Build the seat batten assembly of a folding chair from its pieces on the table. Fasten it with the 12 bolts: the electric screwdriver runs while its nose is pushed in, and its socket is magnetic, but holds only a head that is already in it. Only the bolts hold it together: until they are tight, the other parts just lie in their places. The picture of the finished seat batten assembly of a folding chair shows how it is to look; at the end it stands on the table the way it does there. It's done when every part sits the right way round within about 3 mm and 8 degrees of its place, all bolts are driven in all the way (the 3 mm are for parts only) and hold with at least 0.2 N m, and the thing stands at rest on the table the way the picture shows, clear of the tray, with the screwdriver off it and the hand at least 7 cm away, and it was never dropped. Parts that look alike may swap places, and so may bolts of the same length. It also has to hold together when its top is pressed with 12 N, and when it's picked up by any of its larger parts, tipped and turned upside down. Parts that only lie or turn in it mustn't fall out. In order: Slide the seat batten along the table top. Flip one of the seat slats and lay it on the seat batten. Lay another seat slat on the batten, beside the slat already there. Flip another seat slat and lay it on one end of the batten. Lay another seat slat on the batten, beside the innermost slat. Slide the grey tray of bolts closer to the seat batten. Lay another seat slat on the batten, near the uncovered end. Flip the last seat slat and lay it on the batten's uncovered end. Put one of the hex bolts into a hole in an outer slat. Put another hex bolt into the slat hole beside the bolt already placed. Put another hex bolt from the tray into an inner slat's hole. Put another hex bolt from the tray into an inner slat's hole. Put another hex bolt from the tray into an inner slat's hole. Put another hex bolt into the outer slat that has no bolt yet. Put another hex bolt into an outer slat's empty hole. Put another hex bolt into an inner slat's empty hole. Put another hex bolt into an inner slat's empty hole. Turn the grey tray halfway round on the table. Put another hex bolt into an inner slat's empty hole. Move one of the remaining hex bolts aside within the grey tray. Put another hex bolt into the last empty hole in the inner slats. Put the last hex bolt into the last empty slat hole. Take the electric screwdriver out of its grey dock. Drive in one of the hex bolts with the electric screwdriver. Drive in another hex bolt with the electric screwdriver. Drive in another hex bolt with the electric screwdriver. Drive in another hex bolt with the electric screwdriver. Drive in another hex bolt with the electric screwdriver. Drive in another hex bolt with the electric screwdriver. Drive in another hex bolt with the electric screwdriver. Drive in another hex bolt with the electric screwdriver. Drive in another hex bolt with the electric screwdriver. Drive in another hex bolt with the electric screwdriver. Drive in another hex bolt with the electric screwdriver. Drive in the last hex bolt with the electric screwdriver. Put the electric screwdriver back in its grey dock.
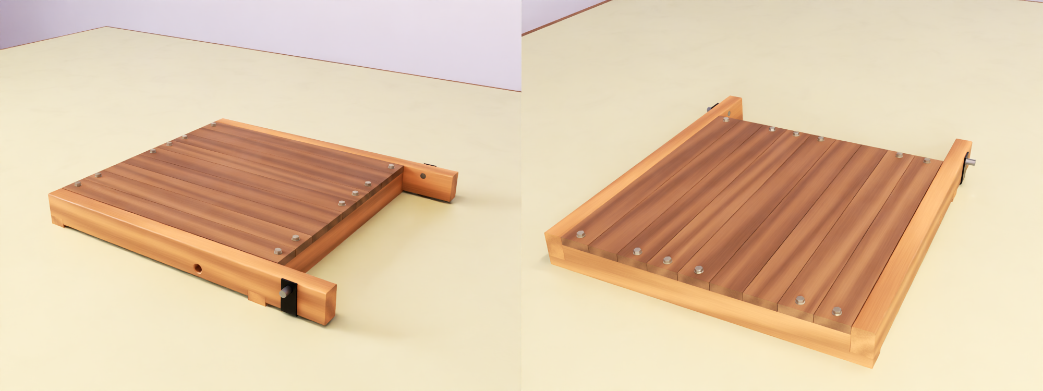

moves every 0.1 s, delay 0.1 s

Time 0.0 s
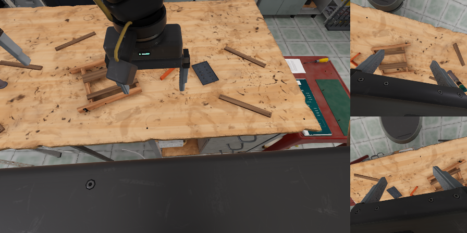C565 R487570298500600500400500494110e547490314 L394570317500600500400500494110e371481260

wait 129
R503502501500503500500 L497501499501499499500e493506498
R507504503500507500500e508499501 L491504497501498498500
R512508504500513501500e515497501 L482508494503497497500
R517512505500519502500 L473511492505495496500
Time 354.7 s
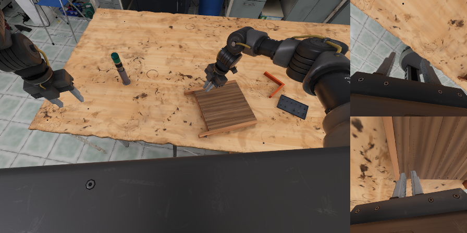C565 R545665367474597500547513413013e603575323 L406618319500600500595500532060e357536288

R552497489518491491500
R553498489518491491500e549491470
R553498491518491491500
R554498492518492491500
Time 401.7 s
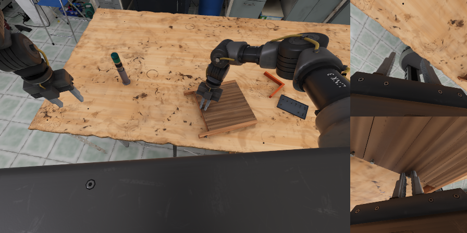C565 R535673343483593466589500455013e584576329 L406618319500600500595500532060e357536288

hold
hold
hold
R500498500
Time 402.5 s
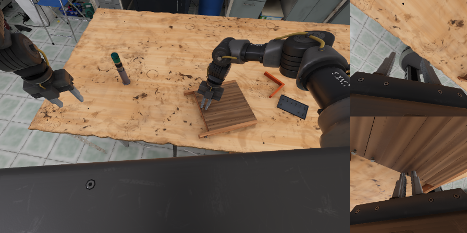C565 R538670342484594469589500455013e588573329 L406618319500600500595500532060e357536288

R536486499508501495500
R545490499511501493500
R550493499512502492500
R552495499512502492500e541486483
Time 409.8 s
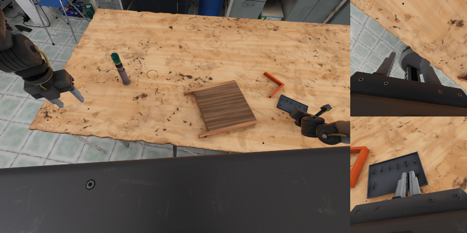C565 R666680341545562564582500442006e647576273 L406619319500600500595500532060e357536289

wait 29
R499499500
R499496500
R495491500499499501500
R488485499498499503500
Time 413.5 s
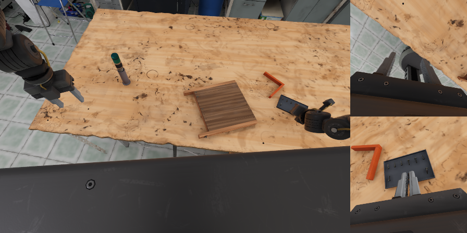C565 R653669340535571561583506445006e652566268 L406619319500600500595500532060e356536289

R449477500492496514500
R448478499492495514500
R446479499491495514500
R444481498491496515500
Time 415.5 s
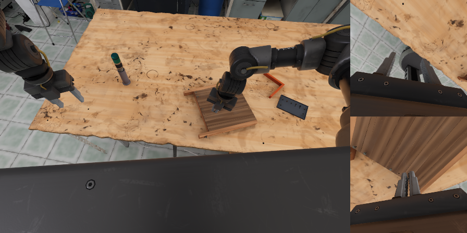C565 R544662333496600502589505454006e604566324 L406618319500600500595500532060e357535288

R476513499496499499500
R489511499
R496507499499500500500
hold
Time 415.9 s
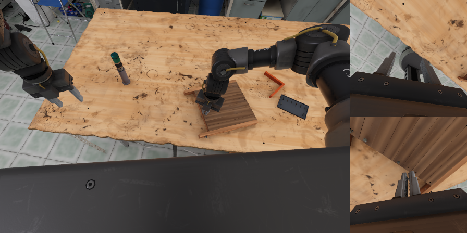C565 R536668333498600497589500455006e591571329 L406618319500600500595500532060e357536288

hold
hold
hold
R500500500
hold
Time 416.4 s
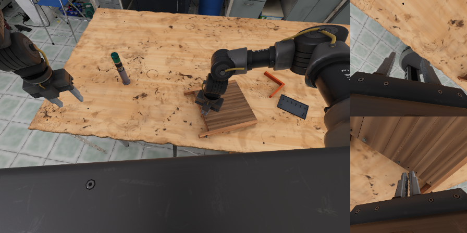C565 R535668333498600497589500455006e591571329 L406618319500600500595500532060e357536288

hold
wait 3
R501501502
R502503504
R503504504
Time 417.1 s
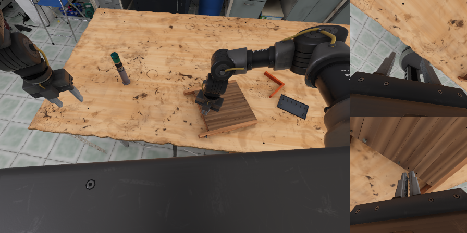C565 R536668334498600497589500455006e591571329 L406618319500600500595500532060e357536288

R504504504
R504503504
R503503504
R502504503
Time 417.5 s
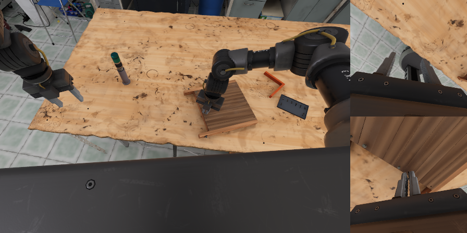C565 R537670336498600497589500455006e591572328 L406618319500600500595500532060e357536288

R502504502
R501504501
R501504501
R500500500
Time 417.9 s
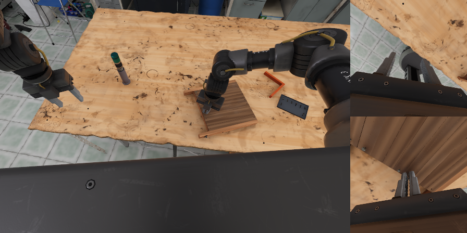C565 R538671336498600497589500455006e591572328 L406618319500600500595500532060e357536288

hold
hold
hold
hold
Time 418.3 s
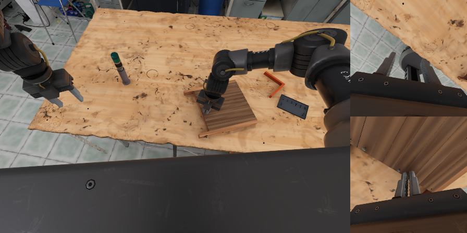C565 R538671336498600497589500455006e591572328 L406618319500600500595500532060e357536288

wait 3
R499501499
hold
R498502499
R498502498
hold
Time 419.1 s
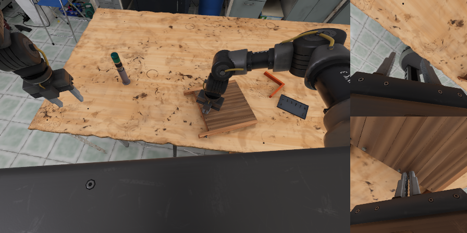C565 R537671337498600497589500455006e591573328 L406618319500600500595500532060e356536289

R499501497
R499502497499500500500
R499502498
R500502499497500501500
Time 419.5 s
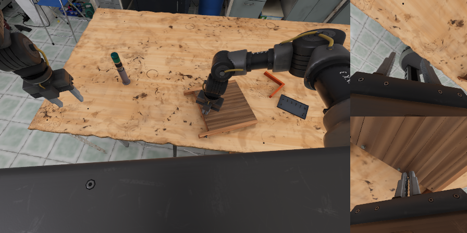C565 R537671336498600496589500455006e591573328 L406618319500600500595500532060e357536288

R500501500493500503500
R500501500488500506500
R499501501485500508500
R499502501484500509500
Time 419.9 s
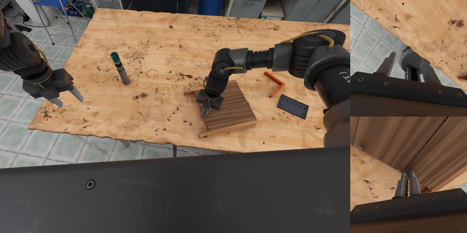C565 R537672336494599487589500455006e591573328 L406618319500600500595500532060e357536288

R499502501484500508500
R499501501490500505500
hold
R499500500
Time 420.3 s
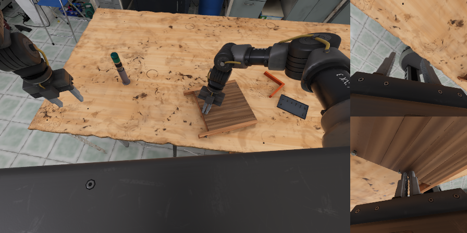C565 R537672336483592466589500455006e590575328 L406618319500600500595500532060e356536288

hold
hold
hold
R499501500
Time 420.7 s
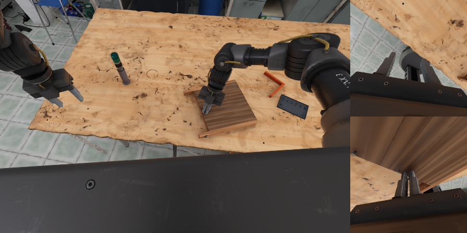C565 R537672336483593466589500455006e590575328 L406618319500600500595500532060e356536288

R499503500
hold
hold
hold
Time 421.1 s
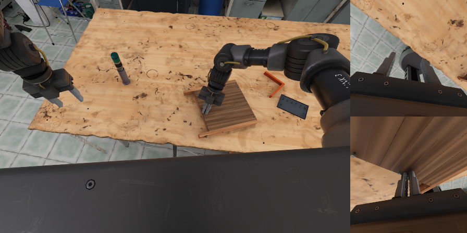C565 R537673336483593466589500455006e590576328 L406618319500600500595500532060e356536288

R499500500500500500514
R499500500500500500507
hold
hold
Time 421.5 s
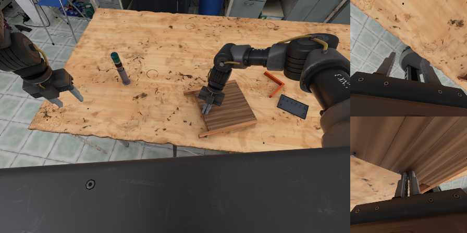C565 R537673336483593466589500455017e589576328 L406618319500600500595500532060e356536288

hold
hold
hold
hold
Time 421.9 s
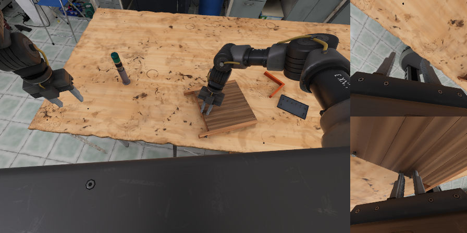C565 R537673336483593466589500455019e589576328 L406618319500600500595500532060e357536288

hold
hold
hold
hold
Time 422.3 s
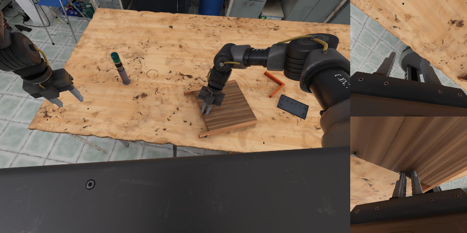C565 R537673336483593466589500455013e590576328 L406618319500600500595500532060e357536288

hold
hold
hold
hold
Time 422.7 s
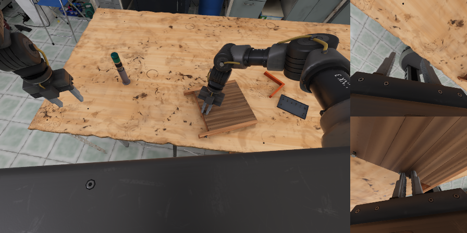C565 R537673336483593466589500455013e590576328 L406618319500600500595500532060e357536288

hold
hold
hold
hold
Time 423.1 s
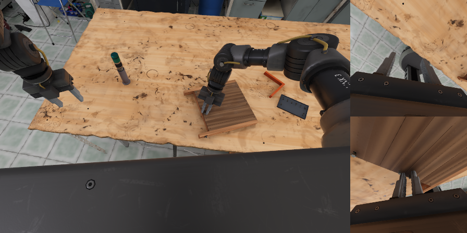C565 R537673336483593466589500455013e589576328 L406618319500600500595500532060e357536288

hold
hold
hold
hold
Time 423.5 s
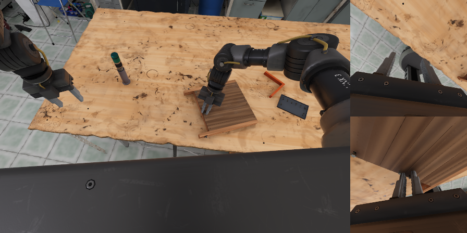C565 R537673336483593466589500455013e590576328 L406618319500600500595500532060e357536288

hold
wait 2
R501498500
R502495500
R507490501502500499500
